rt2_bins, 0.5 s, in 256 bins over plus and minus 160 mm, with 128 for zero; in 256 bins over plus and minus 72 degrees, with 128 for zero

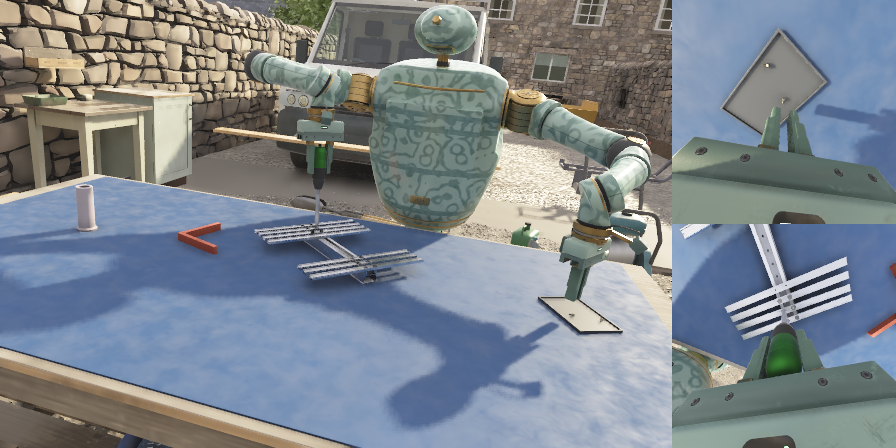R 426 -225 195, 4 6 -100, 70 -72 -1, 34. L 548 402 53, 0 -1 -100, 87 -50 0, 11. Base. Camera 1591 231 457, -90 -31 -31, -35 93 9

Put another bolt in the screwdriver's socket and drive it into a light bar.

0 128 128 128 128 128 128 198 129 132 111 129 127 130 229 128 128 128
